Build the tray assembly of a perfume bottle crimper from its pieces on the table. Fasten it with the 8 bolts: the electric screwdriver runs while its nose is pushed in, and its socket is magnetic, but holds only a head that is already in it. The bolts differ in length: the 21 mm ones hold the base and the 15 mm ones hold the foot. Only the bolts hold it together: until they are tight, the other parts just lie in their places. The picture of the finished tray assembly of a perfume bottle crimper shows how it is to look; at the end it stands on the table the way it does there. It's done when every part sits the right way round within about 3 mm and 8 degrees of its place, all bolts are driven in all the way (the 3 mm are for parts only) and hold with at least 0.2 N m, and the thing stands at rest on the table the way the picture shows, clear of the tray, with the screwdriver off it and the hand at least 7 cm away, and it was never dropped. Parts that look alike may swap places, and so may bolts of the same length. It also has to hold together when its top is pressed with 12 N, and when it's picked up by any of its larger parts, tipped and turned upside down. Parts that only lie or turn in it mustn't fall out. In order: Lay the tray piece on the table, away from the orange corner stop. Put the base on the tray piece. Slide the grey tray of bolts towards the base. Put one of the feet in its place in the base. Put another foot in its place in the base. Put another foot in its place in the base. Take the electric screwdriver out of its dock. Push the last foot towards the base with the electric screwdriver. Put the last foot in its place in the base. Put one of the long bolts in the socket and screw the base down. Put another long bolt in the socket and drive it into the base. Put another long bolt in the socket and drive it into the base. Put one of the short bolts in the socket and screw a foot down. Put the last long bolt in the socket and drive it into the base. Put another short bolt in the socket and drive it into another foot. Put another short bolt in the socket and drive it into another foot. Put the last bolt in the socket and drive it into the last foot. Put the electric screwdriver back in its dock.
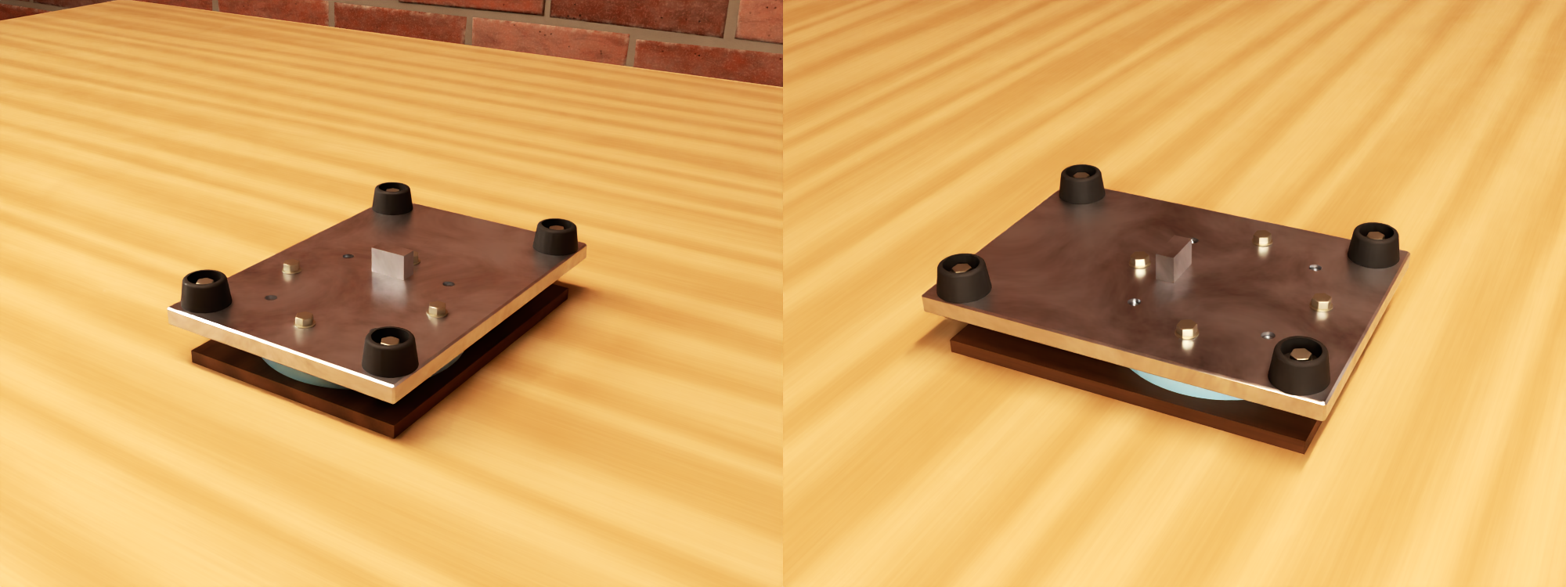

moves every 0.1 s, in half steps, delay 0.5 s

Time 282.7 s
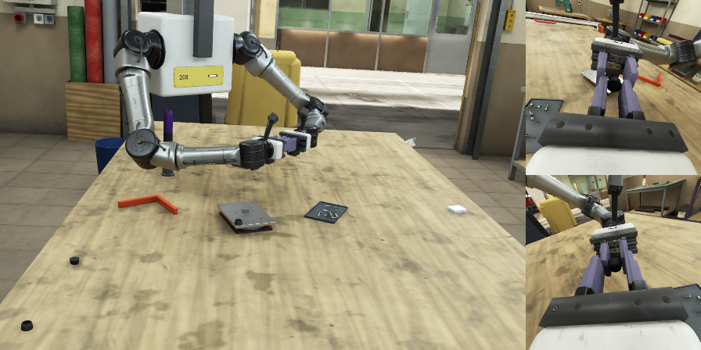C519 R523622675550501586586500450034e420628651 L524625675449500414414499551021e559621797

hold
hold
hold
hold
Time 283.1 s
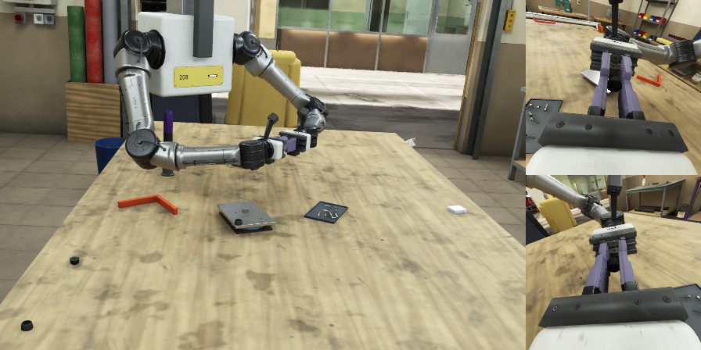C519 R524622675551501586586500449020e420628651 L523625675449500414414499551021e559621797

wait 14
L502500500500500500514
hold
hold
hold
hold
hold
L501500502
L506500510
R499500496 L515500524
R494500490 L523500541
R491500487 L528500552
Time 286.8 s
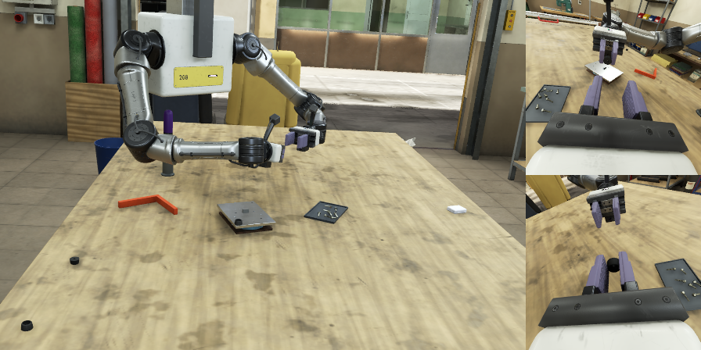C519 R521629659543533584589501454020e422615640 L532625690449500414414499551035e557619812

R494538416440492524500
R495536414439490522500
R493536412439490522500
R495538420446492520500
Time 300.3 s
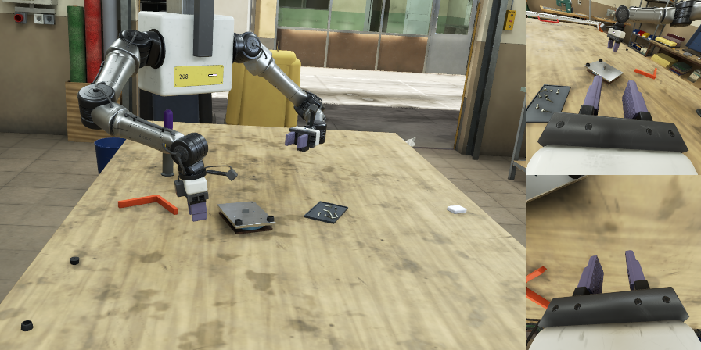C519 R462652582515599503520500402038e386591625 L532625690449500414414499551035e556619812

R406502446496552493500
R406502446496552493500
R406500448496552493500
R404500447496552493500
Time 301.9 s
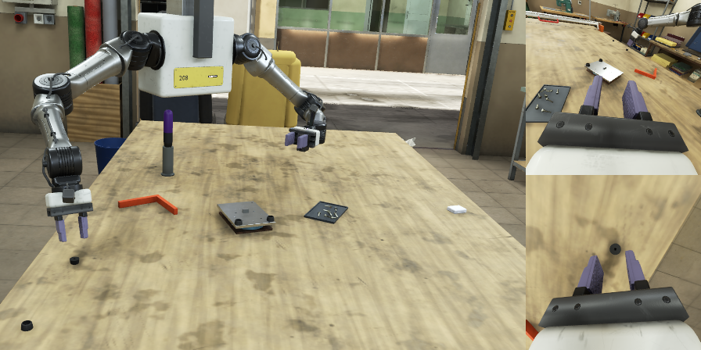C519 R397655547518594472414501448038e360587631 L533625690449500414414499551035e557620812

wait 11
R500504498500502500503
R501510496
R502520492500500500495
R505532489
R508540485500500500493
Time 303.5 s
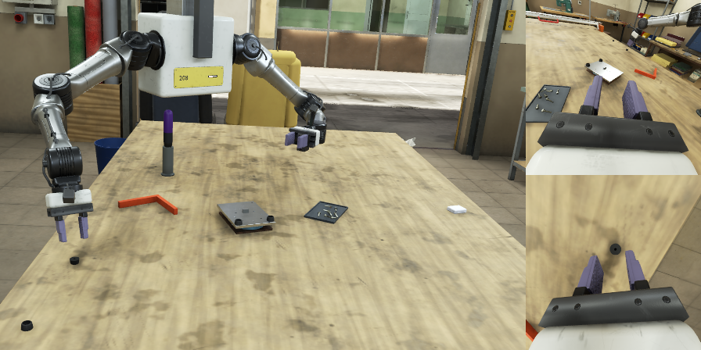C519 R397655547518594472414501448038e360587631 L532625690449500414414499551035e557620812

R506538485
R505532489
R504522493
R501514496
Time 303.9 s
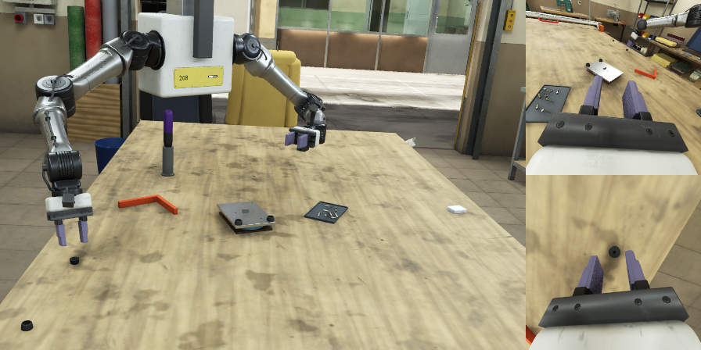C519 R398659545518594472414501449038e364590630 L532625690449500414414499551035e557620812

hold
hold
R500500500498500500469
hold
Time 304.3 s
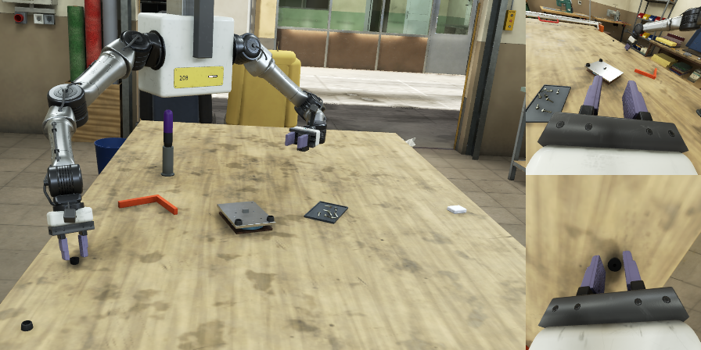C519 R399666543518594472414501449031e371595629 L533625690449500414414499551035e557620812

R500500500
hold
hold
hold
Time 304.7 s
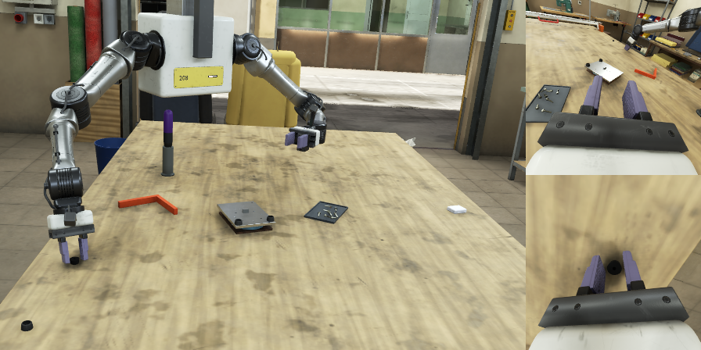C519 R399667542518594471414501449031e372595629 L532625690449500414414499551035e557620812

hold
hold
hold
hold
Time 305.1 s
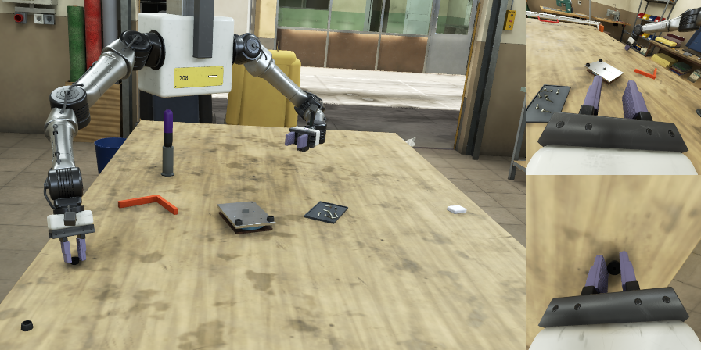C519 R399667542518594471414501449021e372595629 L532625690449500414414499551035e557620812

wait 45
R500496500 L500500498500502500500
R500486500 L503500495500510500500
R500468500 L507502489500520500500
R500444498 L513504483500534500500
R505428503500498500500 L516504475500546500500
R523424522495492497500 L519504472500552500500
R543438544490486491500 L519504474500552500500
R558462564488480489500 L517504480500552500500
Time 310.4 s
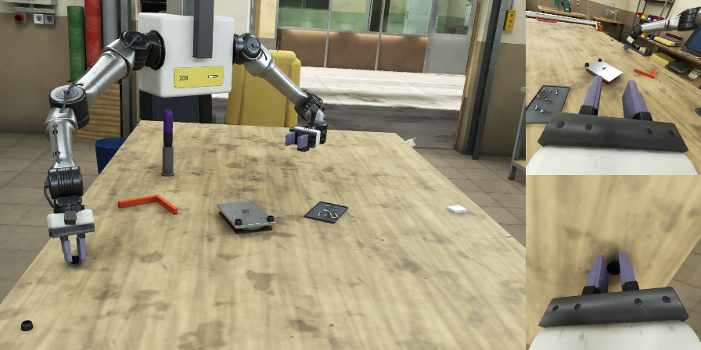C519 R399665543518594471414500449021e370594629 L533625690445500417417499555035e558620810

R570480577487476486500e450476520 L516504483500546500500
R575486578485476486500 L514502485500534498500
R573486578483476484500 L508502492500520498500
R573488580485476484500 L502502499
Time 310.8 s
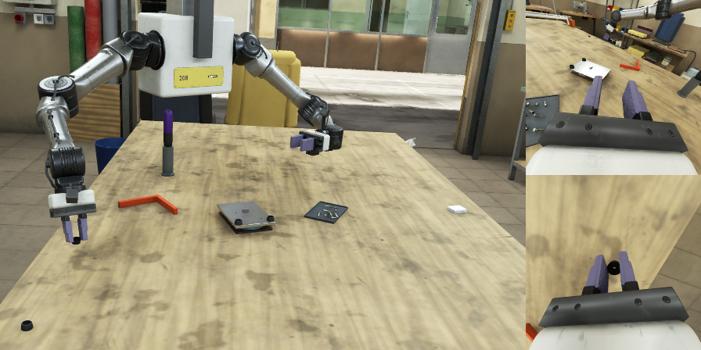C519 R403650545520593469416500446021e358586631 L536626685421499439439499579035e561620792

R571488579487476485500 L500500502500502500500
R573486578488476483500
R574484576486474482500
R574484576488474483500
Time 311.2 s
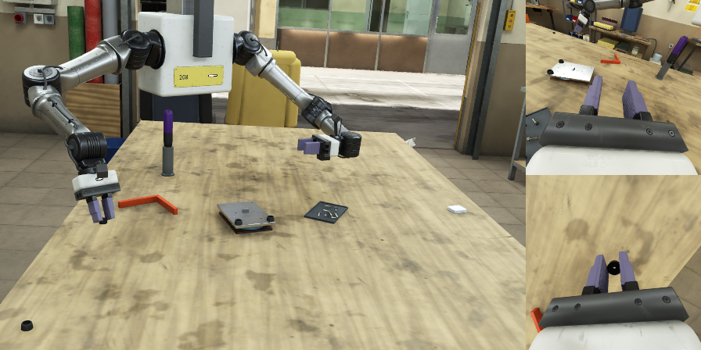C519 R417645560533587463426500433021e349582635 L540627681406500465465500594035e561617776

R573484578490476481500
R573482578490476481500
R573482580490476481500
R571482579491476479500e511518497
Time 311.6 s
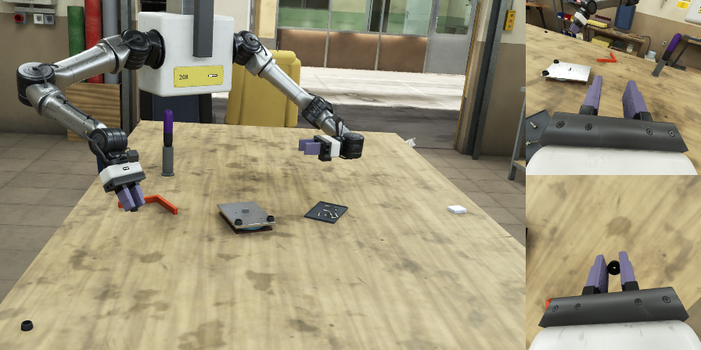C519 R432642577550578462439501421021e345582638 L540627681406500467467500594035e561617775

R570484581493476480500
R572482582493476480500
R570482581493476480500
R571482579495476478500
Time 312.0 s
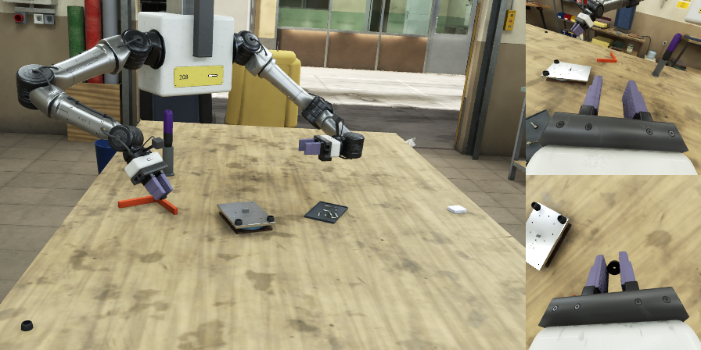C519 R448639593566567466454500411021e346585638 L540627681406500467467500594035e561617775

R569482579495476478500
R569480579495476478500
R570480581497476479500
R570482583499476479500
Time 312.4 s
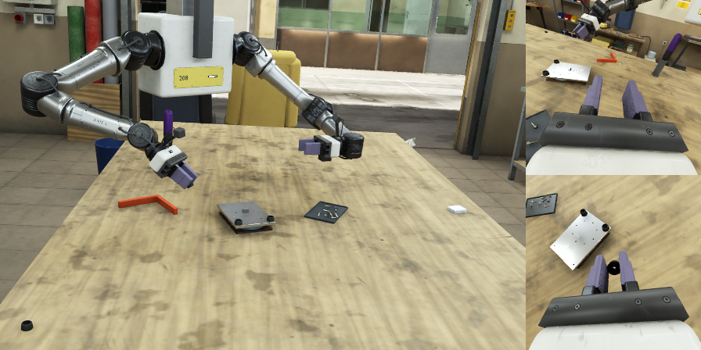C519 R463635610580555475470500405021e350591637 L540627681406500467467500594035e562618775

R568484583499476479500
R568484583501476480500
R569482581501476480500
R570482581501476480500
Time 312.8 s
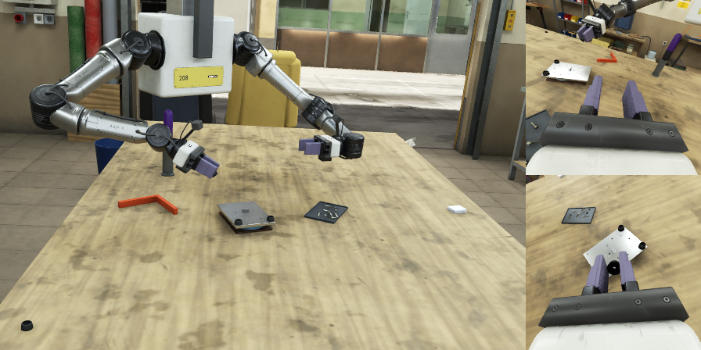C519 R478631627591541488487500401021e358601637 L540627681406500467467500594035e562618775

R569482581503476478500
R568480583503476478500
R565482580503478480500
R557484570504480483500
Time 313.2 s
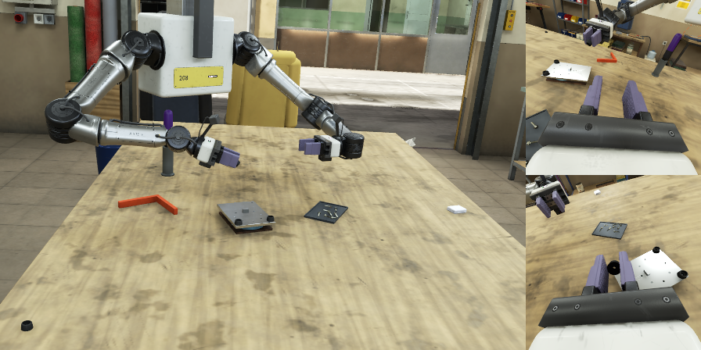C519 R493628644596527505505501400021e370609637 L540627681406500467467500594035e561618775

R546488557503482486500
R530490538502488490500
R519494523501494494500 L497500497
R513498514 L490502498
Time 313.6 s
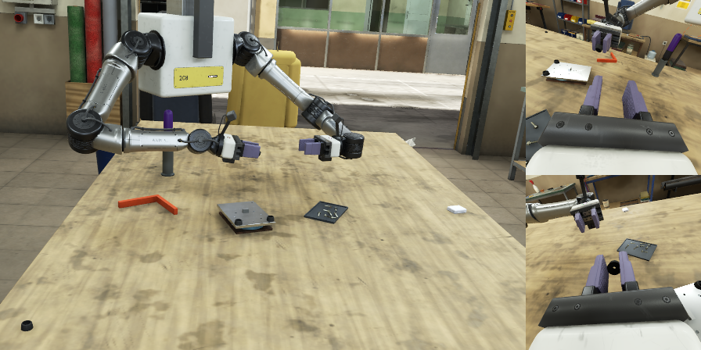C519 R508624661597511522522500403021e386615637 L540627681406500467467500594035e561618775

R515502508 L481502493
R523502508 L470500488
R527500509 L460498486
R521498507 L456500485
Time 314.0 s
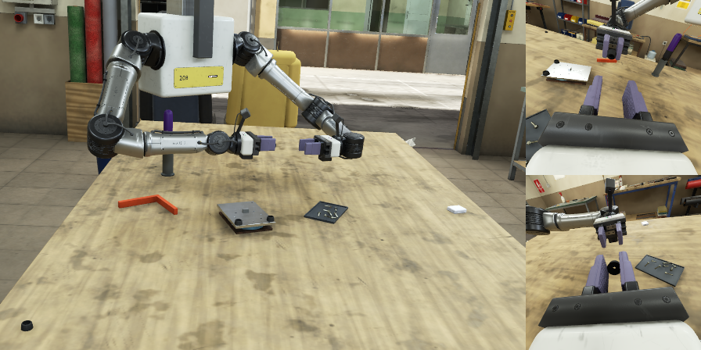C519 R517622672594502533533500406021e395616637 L540627681406500467467500594035e561618775

R511500505 L460500486
R504502501 L469500490e495500495
L483500494
L495500497
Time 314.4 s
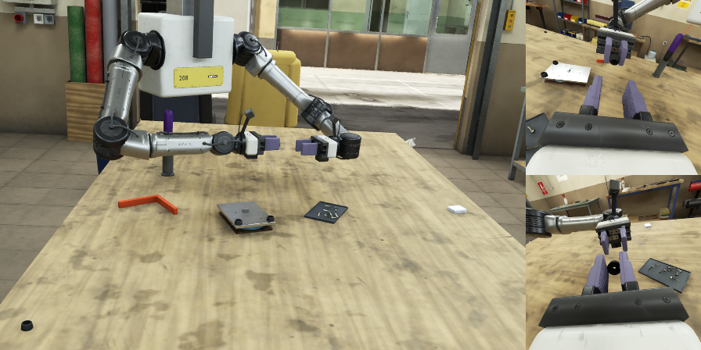C519 R521622674594501533533500406021e400618638 L535627680406500467467500594035e560619775

hold
hold
hold
hold
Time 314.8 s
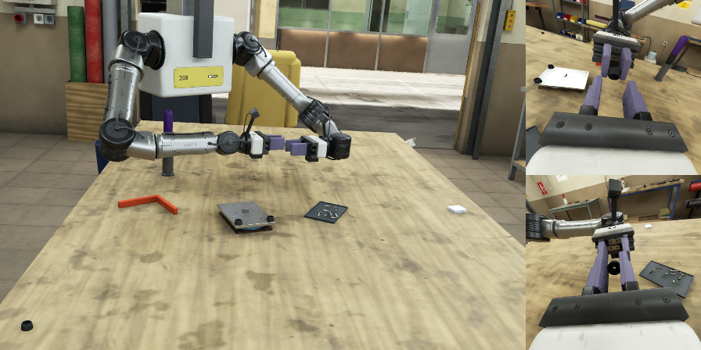C519 R523622675594501533533500406021e401618639 L527627677406500467467500594035e559620773

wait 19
L498500500
L496502499
L492504498
L492506498
L492504498
L490504498
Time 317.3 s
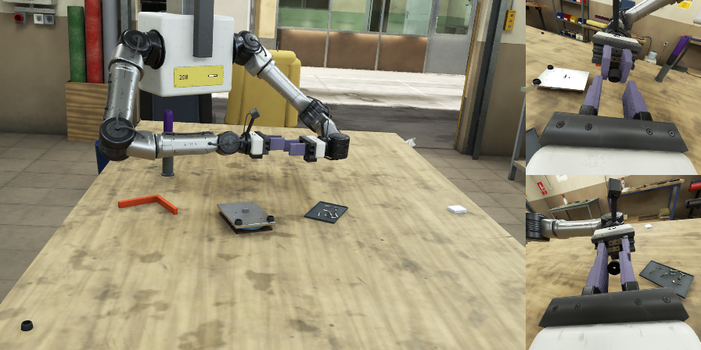C519 R523622675594501533533500406021e401618639 L527627677406500467467500594035e559620773

L490502498
L491500496
L491500496
L491500496
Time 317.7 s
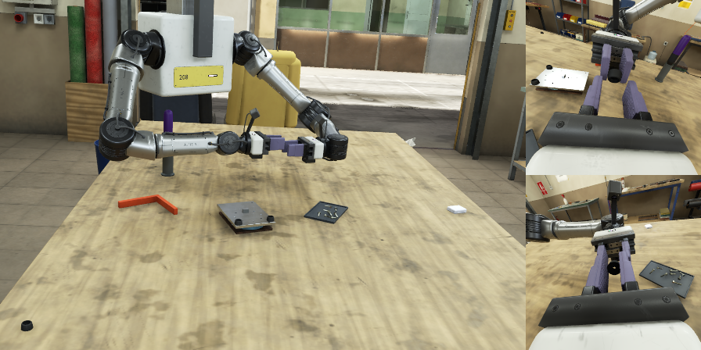C519 R523622675594501533533500406021e401618639 L525628676406500467467500594035e558621773

L490500498
L490500498
R502500500 L502500500
hold
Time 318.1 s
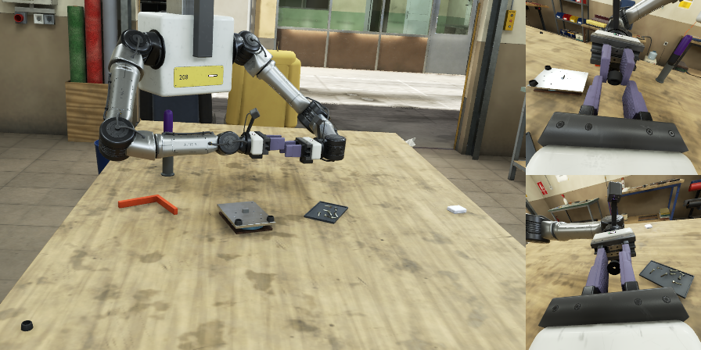C519 R523622675594501533533500406021e401618639 L523628676406500467467500594035e558621772

R502500500
hold
hold
hold
